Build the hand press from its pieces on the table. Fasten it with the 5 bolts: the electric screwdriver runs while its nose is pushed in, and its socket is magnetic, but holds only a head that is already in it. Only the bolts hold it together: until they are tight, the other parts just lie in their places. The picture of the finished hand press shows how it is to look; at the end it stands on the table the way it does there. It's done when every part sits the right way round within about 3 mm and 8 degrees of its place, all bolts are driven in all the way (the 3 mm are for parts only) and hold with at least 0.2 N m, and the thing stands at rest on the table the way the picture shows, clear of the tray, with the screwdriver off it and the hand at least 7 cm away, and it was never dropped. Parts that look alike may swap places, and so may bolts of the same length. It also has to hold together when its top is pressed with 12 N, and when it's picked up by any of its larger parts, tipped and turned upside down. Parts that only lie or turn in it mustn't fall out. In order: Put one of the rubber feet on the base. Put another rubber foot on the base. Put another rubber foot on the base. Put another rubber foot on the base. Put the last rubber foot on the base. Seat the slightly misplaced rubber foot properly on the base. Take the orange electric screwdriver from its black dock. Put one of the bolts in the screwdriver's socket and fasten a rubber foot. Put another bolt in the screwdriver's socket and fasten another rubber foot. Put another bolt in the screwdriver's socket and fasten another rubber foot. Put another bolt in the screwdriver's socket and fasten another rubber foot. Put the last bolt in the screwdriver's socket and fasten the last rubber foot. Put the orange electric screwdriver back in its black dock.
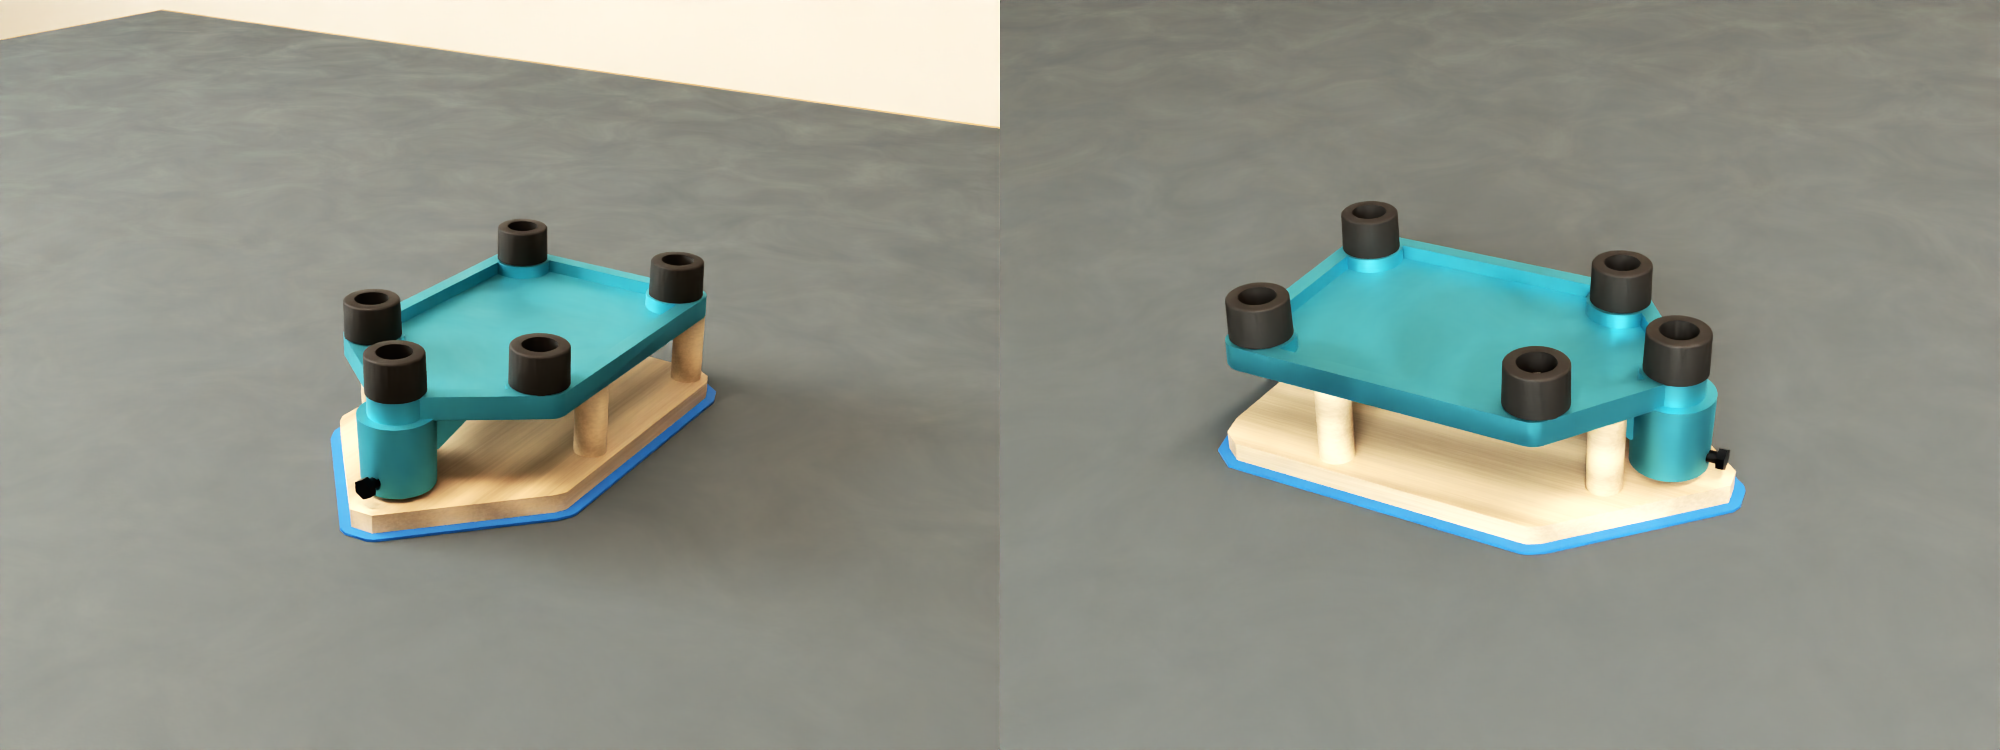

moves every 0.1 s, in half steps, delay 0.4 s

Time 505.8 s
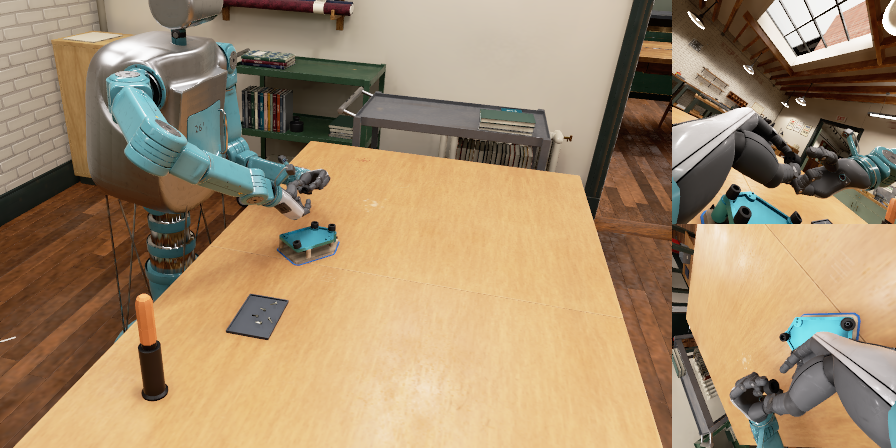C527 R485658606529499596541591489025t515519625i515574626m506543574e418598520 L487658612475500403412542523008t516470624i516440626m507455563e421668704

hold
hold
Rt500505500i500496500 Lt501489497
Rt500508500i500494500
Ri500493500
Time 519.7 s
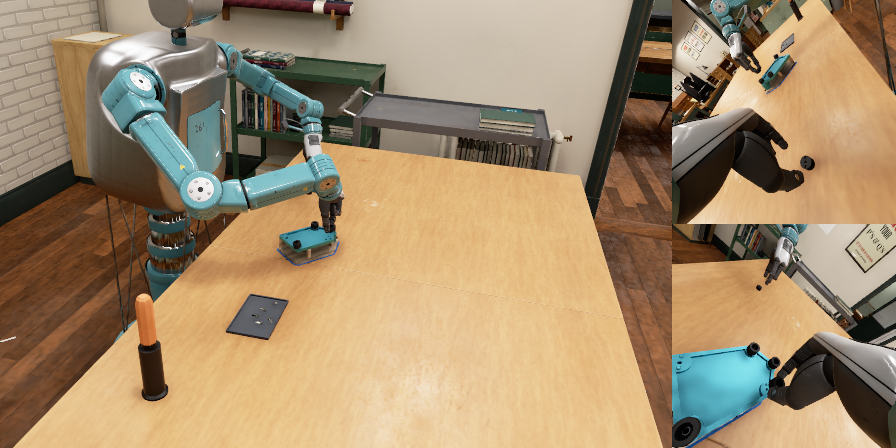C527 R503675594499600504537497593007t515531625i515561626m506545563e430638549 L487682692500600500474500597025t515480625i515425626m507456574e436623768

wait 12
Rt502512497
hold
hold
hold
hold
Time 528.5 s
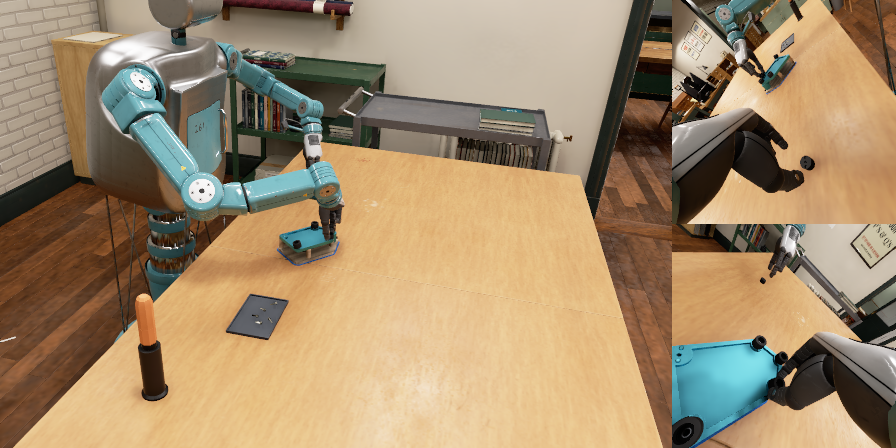C527 R503682595499600501537499593005t515532625i516559625m507545563e430639551 L487682692500600500474500597025t515480625i515425626m507456574e436623768

R500504500
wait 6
Re498514516
hold
hold
hold
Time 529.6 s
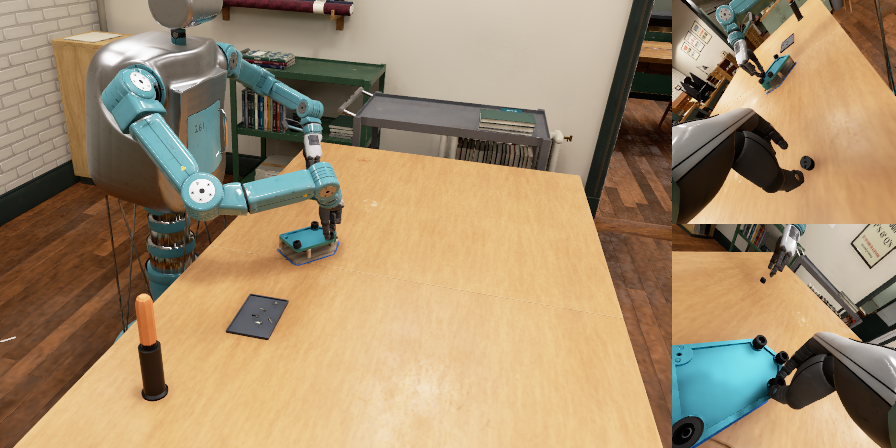C527 R503682595499600501537500593003t515533624i516558625m506545563e430639551 L487682692500600500474500597025t515480625i515426626m507456574e436623768

hold
hold
hold
hold
hold
hold
Rt501510497
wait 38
Ri501492498
Rt501506499i501496499
Rt500501500i500499500
Rt500499500i500501500
Rt500498500i500502500
Rt500498500i500502500
Rt500497500i500503500
Rt500491500i500508500m500499504
Rt500489500i500509500m500500506
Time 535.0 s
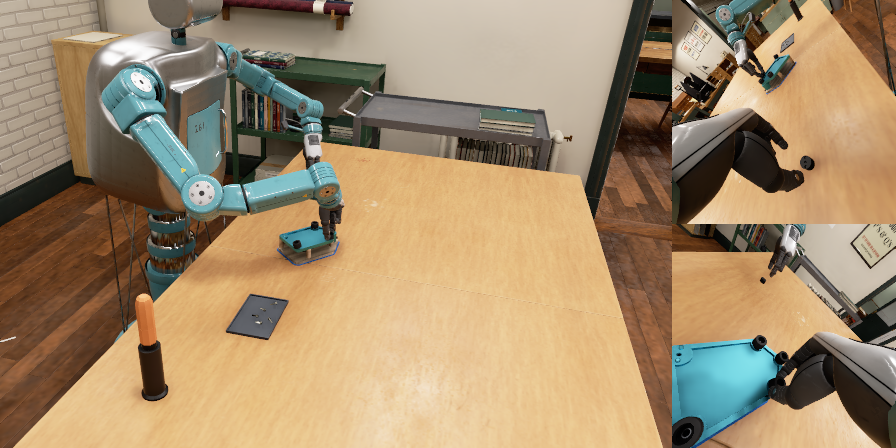C527 R503682595499600501537499593005t515532624i516560625m506545563e430641553 L487682692500600500474500597025t515480625i515426626m507456574e436623768

Rt499489500i499508500m500500506
Rt499491500i499506500m500500506
Ri499505500m500499505
Rt500496501m500499504
R500500498t501501501i500502501 L500504498
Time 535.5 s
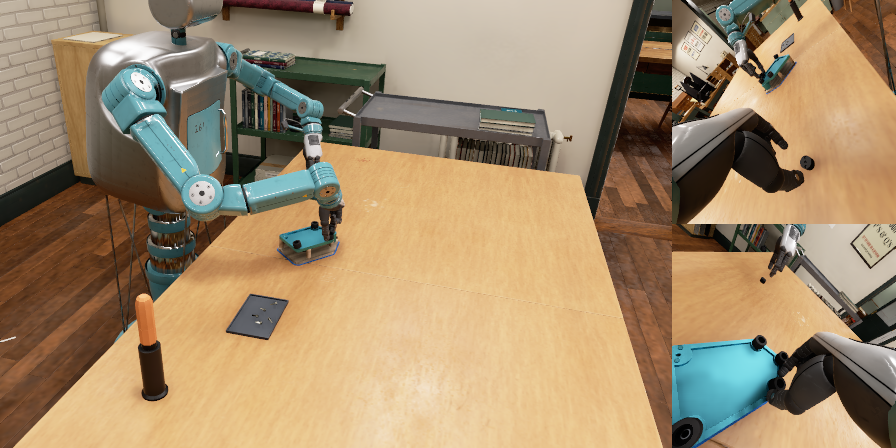C527 R503682595499600501537499593018t515523624i516568625m506544568e430641553 L487682692500600500474500597025t515480625i515426626m507456574e436623768

R500492500t501507500i500497500 L498510498
R502482500 L495518497
R502468500t500503500i500499500 L493526495
R496458501t500497500i500504500 L495530495
R490450499502500502500i500506500 L495530497
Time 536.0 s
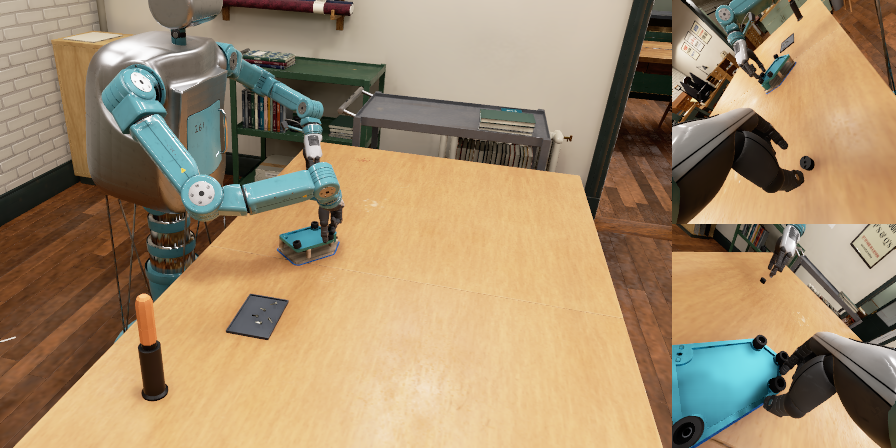C527 R503681595499600501537499593022t515520625i515571625m506543574e430641553 L487683692500600500474500597025t515480625i515426626m507456574e436624768

R488454500508504503500t500496500 L498526498
R492472497519510505500 L500520500
R493488495529514508500 L500516500
R493496495534516510500 L500512500
R492496497533518508500 L500508500t500495500i500506500
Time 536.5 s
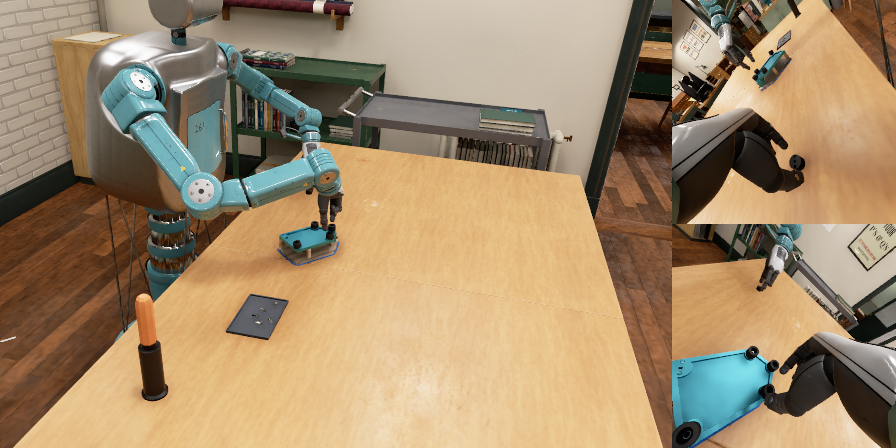C527 R502671595498600503538497592023t515520624i515573625m506543574e430639550 L486690691500600500474500597025t515480625i515426626m507456574e435628766

R490494497533518508500
R487492496533516508500 Lt500495500i500507500
R485492496534516510500 Lt500495500i500507500
R486494498532516510500 Lt500496500i500507500
R486494498531516508500 Lt500495500i501507500
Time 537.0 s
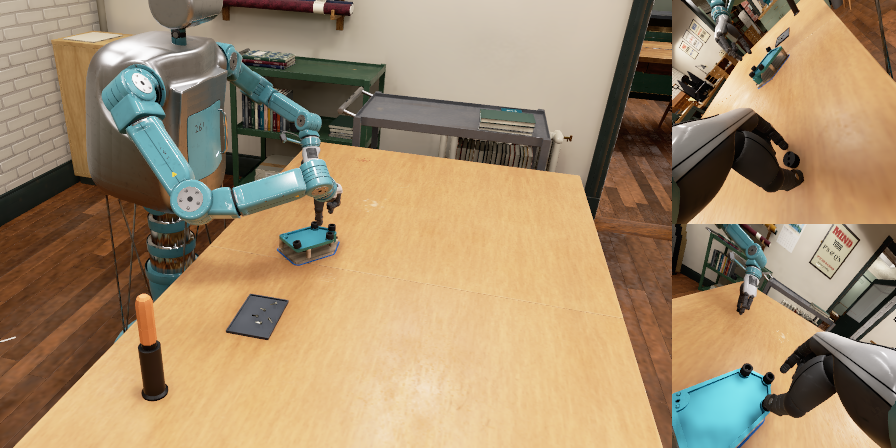C527 R500668595494595532552476582025t515519624i515574625m506543574e424643549 L486693691500600500474500597019t515477625i515430626m507456574e435629766

R484494498533516508500 Lt500495500i501507500
R484494498533518508500 Lt500498500
R484494500534518510500 Lt500496499i501506498
R486494500533516508500 Lt500492497i501509496m500500497
R486494498533516508500 Lt501488497i502511496
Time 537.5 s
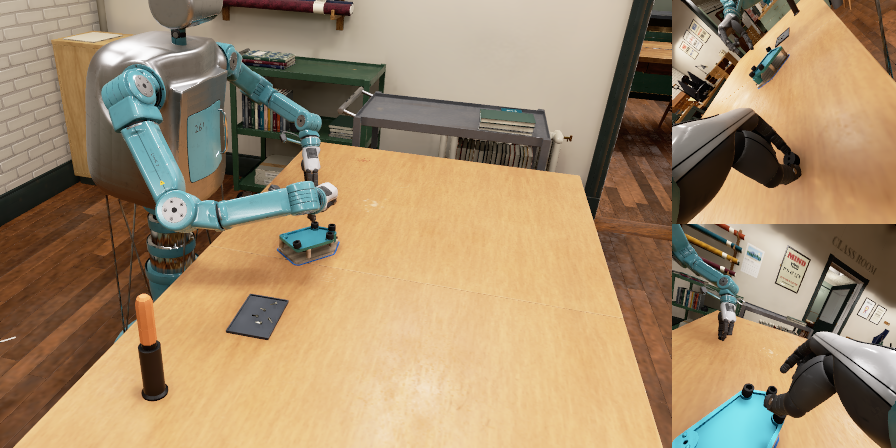C527 R496666595494580559565458563025t515519624i515574625m506543574e415650550 L486692691500600500474500597009t515472625i516438626m507456574e435629766

R484494498533516508500 Lt501488497m500500497
R484496500534516510500 Lm500500497
R484496502534516510500 Lm500500497
R484496500533518508500 Lm500500497
R482494500533518508500 Lm500500497
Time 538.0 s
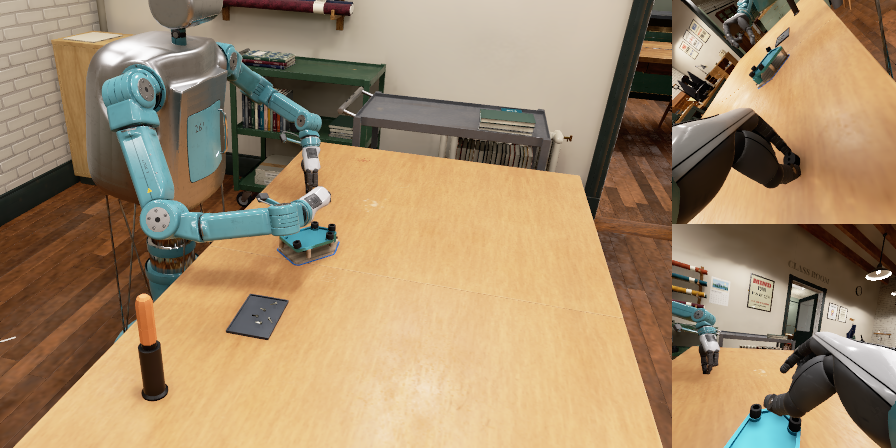C527 R492663595500559581577448538025t515519624i515574625m506543574e405656553 L486692691500600500474500597008t515471624i516440626m507456571e435629766

R482494500533516508500 Lm500500497
R484496500531516508500 Lt502489497m500500497
R484496502532516510500 Lm500500497
R482496502534516510500 Lm500500497
R484496502531516508500 Lm500499498
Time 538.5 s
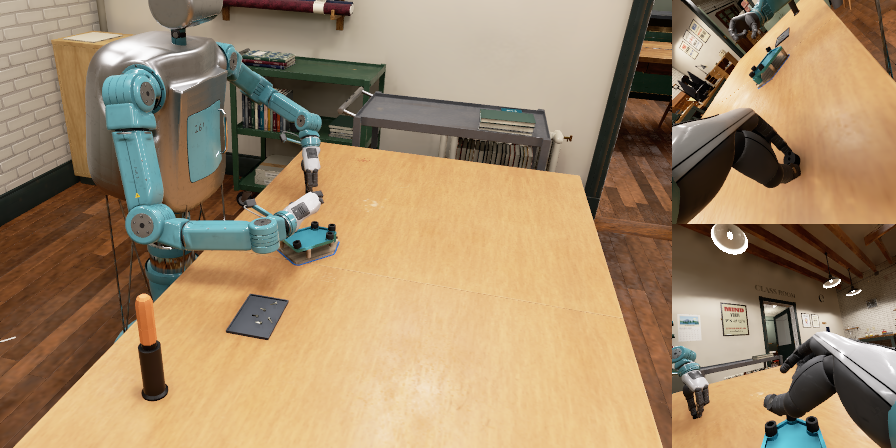C527 R488661596509535593584447512025t515519624i515574625m506543574e397661559 L486692691500600500474500597008t515471624i516440626m507456567e435629766

R486496502527514506500e466510529
R488496502521510503500e471504512
R492498501514506502500
R496498501510504503500e488500502
hold
